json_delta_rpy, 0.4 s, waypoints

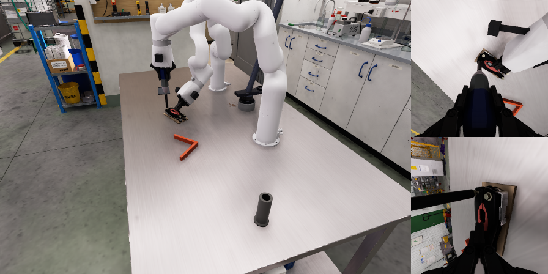R 399 -32 55, 74 32 -59, -54 -23 -81, 0. L 456 -70 225, 0 1 -100, -87 50 0, 34. Camera 621 1123 645, -26 -79 -56, -95 31 0

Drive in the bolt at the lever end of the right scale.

{"right": {"rotation": {"roll": 0.1, "pitch": 0.0, "yaw": 0.0}}, "left": {"position": {"x": -0.9, "y": 0.4, "z": -5.0}, "rotation": {"roll": -0.1, "pitch": 0.3, "yaw": 0.0}, "grip": 0.00}}
